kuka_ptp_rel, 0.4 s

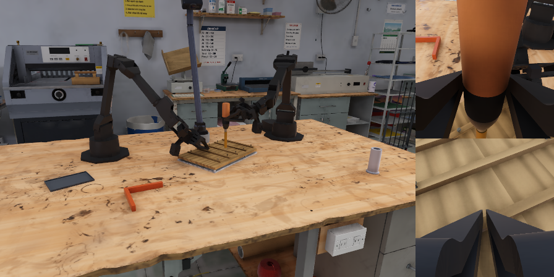R joints 55 15 123 85 30 -116, 234 -48 803, -10 73 -67, 99 13 0, 3. L joints 45 13 107 93 46 66, 321 4 952, -6 -95 -32, -100 7 0, 30. Camera 1417 -471 1230, -90 33 -29, 34 94 1

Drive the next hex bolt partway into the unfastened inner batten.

L: PTP_REL {A1 0.26, A2 -0.61, A3 0.15, A4 0.15, A5 -1.11, A6 0.33}
L: GRIP(19.9)
